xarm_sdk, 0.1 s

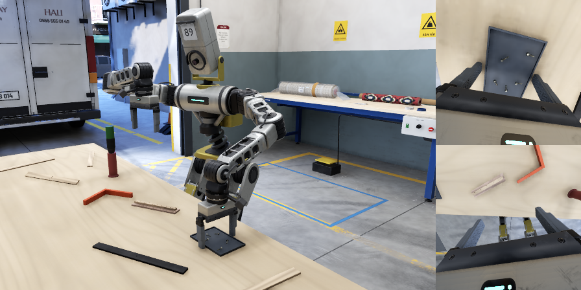R 404 -12 1044, 1 0 -100, 0 -100 0, 110. L 521 417 772, 0 0 -100, 97 -23 0, 108. Base. Camera 1305 1023 1306, -77 -59 -24, -61 79 -1
right.set_servo_cartesian([404.1, -12.5, 1043.8, -180.0, -0.5, 0.1])
right.set_gripper_position(850)
left.set_servo_cartesian([521.1, 416.7, 772.4, 179.9, 0.1, 76.8])
left.set_gripper_position(837)
base.move(0.0, 0.0, 0.0)

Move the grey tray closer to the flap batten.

left.set_gripper_position(528)
